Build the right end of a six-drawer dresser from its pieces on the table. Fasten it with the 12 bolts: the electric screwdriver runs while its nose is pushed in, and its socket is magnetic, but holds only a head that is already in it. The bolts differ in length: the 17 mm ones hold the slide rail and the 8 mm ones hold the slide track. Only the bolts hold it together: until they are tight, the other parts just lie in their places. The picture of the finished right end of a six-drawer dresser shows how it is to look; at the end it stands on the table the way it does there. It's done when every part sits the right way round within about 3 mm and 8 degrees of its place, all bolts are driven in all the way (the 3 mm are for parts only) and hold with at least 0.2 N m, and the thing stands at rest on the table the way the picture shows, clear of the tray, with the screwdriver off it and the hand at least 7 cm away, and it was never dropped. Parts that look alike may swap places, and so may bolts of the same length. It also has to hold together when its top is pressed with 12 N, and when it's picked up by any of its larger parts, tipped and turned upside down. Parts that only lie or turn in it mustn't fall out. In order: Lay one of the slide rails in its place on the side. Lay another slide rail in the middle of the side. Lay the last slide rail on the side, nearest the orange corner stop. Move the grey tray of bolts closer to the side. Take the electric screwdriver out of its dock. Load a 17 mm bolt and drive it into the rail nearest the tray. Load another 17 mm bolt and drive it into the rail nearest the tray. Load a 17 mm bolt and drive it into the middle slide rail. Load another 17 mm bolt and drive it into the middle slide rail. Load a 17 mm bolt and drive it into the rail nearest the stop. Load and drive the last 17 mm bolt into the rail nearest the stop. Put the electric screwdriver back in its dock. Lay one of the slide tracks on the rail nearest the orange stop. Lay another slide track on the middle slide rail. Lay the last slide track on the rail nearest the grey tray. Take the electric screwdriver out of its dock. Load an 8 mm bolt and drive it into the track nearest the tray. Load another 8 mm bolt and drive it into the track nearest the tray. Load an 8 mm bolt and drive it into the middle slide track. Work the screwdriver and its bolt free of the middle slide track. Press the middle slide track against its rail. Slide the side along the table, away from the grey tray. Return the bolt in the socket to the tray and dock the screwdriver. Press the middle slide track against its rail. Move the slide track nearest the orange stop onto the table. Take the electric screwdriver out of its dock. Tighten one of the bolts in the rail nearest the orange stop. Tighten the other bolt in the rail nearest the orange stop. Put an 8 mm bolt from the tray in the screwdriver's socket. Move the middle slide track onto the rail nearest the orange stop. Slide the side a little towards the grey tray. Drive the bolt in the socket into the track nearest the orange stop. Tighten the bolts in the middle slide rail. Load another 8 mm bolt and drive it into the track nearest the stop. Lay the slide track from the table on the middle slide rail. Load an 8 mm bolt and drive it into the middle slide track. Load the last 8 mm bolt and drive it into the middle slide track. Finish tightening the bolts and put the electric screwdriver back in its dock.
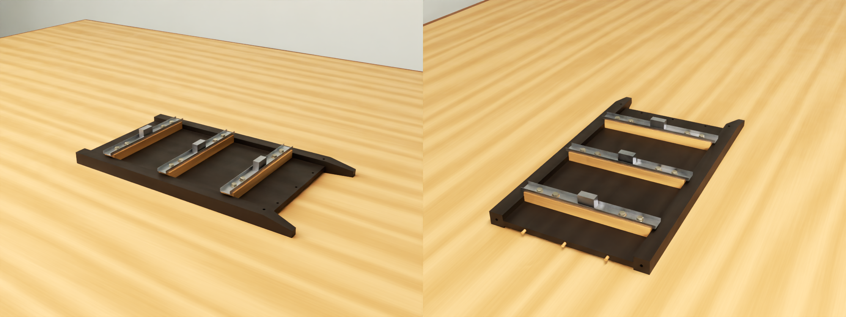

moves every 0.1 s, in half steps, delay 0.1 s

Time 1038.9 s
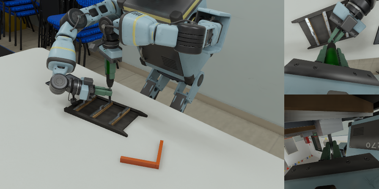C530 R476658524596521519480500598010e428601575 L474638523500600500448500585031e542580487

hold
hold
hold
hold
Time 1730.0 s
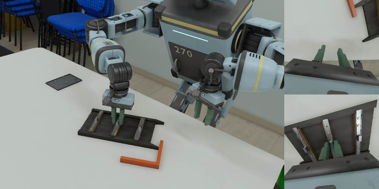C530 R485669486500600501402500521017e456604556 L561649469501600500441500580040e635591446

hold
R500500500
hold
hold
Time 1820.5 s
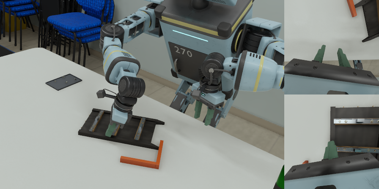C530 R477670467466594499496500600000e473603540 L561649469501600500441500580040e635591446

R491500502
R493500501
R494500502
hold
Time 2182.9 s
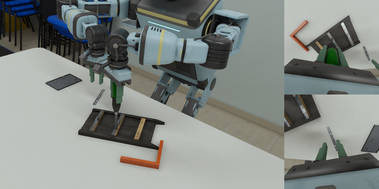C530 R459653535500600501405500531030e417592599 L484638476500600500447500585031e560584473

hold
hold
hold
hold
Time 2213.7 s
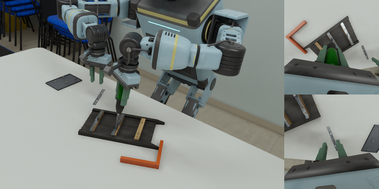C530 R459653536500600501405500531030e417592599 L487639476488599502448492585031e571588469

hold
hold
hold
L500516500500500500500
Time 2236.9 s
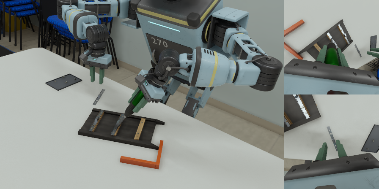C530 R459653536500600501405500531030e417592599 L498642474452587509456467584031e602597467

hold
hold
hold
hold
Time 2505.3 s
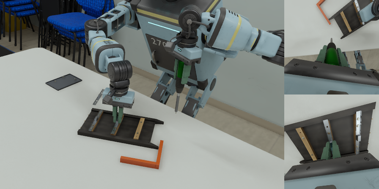C530 R485668486500600500402500518008e455604556 L538615478500600500448500585031e612578470

hold
hold
hold
hold
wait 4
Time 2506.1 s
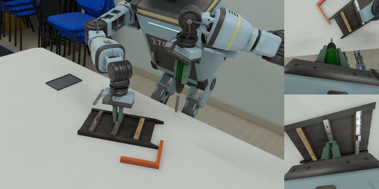C530 R485668486500600500402500518008e455604556 L538615478500600500448500585031e612578470

hold
hold
hold
hold
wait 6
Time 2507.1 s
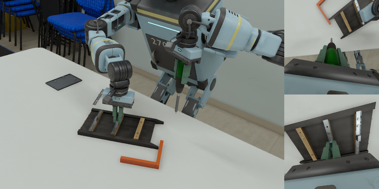C530 R485668486500600500402500518008e455604556 L538615478500600500448500585031e612578470

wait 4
R500498500500500500497
R500488500
R500476500
R500464500
R500454500
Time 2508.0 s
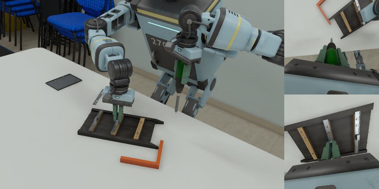C530 R485665486500600500402500518007e455603556 L538615478500600500448500585031e612578470

R500448500
R498450501
R500468500
R500488500
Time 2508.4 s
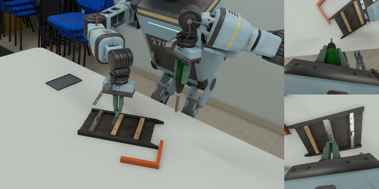C530 R485655486500600500402500518007e454597556 L538615478500600500448500585031e612578470

hold
hold
hold
hold
hold
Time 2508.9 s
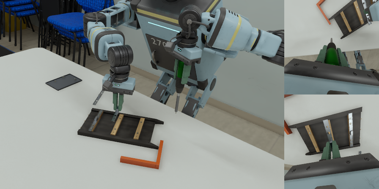C530 R485654486500600500402500518007e454597556 L538615478500600500448500585031e612578470

hold
hold
hold
hold
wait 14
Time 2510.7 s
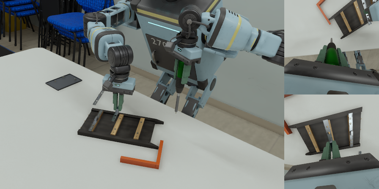C530 R485654486500600500402500518007e454597556 L538615478500600500448500585031e612578470

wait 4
B500504500
B500511500
B500518500
B500524500
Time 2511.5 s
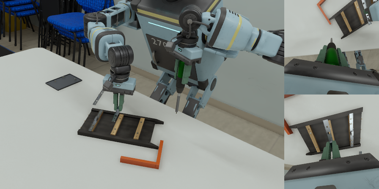C530 R486654485500600500402500518007e456597555 L539615477501600500448500585031e614578469

B499529500
B499532500
B499533500
B500532501
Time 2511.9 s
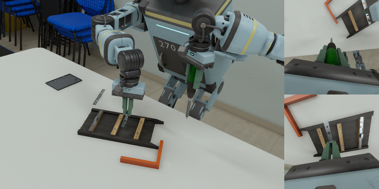C530 R495654478500600500402500518007e465597548 L549615470501600500448500585031e623578462

B500530501
B500525500
B500519500
B500512500
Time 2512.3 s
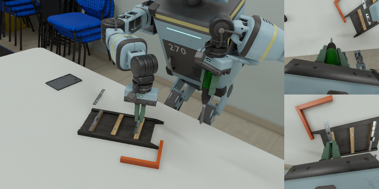C530 R506654469500600501402500518007e475597540 L559615461500600500448500585031e633578454

hold
hold
hold
hold
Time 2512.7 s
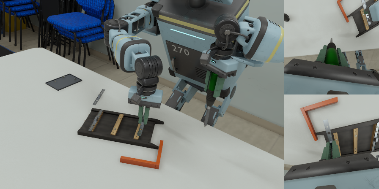C530 R508654467500600500402500518007e477597538 L561615460500600500448500585031e636578452

hold
hold
hold
hold
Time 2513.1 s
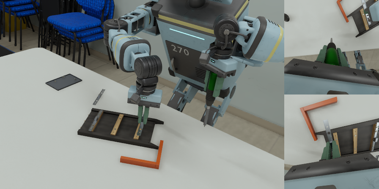C530 R508654467500600500402500518007e477597538 L561615460500600500448500585031e636578452

hold
hold
hold
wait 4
R500500503
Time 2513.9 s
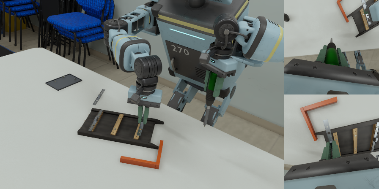C530 R508654467500600500402500518007e477597538 L561615460500600500448500585031e636578452

R498506517
R497512532497500500500
R493522549
R490528556497500500500
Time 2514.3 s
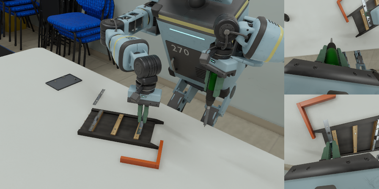C530 R508655472500600499402500518007e474597540 L561615460500600500448500585031e636578452

R492536545
R495542527
R498542514500500500500
R499532506
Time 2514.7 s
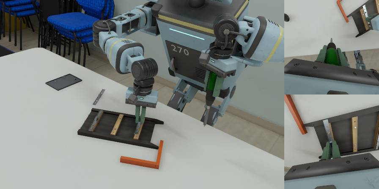C530 R506664480500600498402500518007e465601546 L561615460500600500448500585031e636578452

R500518503
hold
hold
hold
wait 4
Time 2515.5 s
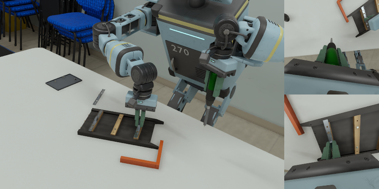C530 R506667481500600498402500518007e465604547 L561615460500600500448500585031e636578452

hold
hold
hold
hold
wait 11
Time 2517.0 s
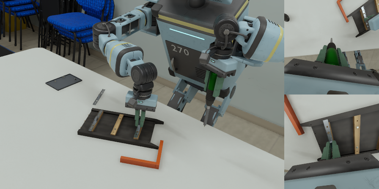C530 R506667481500600498402500518007e465604547 L561615460500600500448500585031e636578452

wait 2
R502504499
R502506499
R502506499
R500506500
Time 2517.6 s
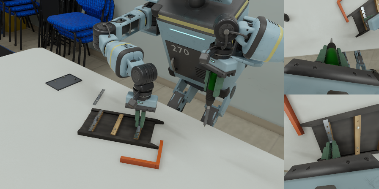C530 R506668481500600498402500518007e465604546 L561615460500600500448500585031e636578452

R500506500
hold
hold
hold
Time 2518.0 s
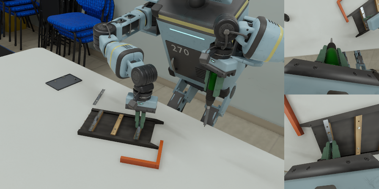C530 R506668480500600498402500518007e466604546 L561615460500600500448500585031e636578452

hold
hold
hold
hold
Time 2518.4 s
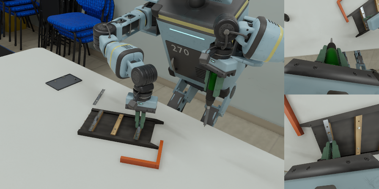C530 R506668480500600498402500518007e466604546 L561615460500600500448500585031e636578452

hold
hold
hold
hold
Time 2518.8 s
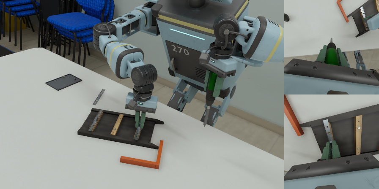C530 R506668480500600498402500518007e466604546 L561615460500600500448500585031e636578452

hold
hold
hold
hold
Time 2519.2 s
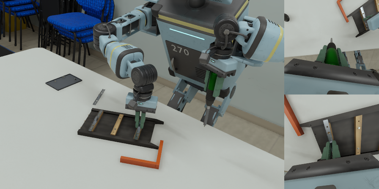C530 R506668480500600498402500518007e466604546 L561615460500600500448500585031e636578452

hold
hold
hold
hold
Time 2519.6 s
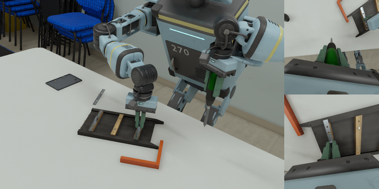C530 R506668480500600498402500518007e466604546 L561615460500600500448500585031e636578452

hold
hold
hold
hold
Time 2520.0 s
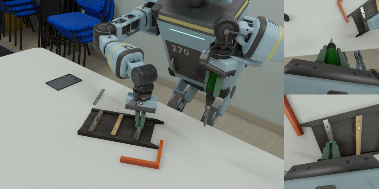C530 R506668480500600498402500518007e466604546 L561615460500600500448500585031e636578452

hold
hold
hold
hold
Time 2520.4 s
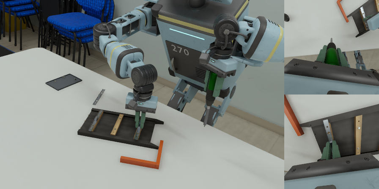C530 R506668480500600498402500518007e466604546 L561615460500600500448500585031e636578452

hold
hold
hold
hold
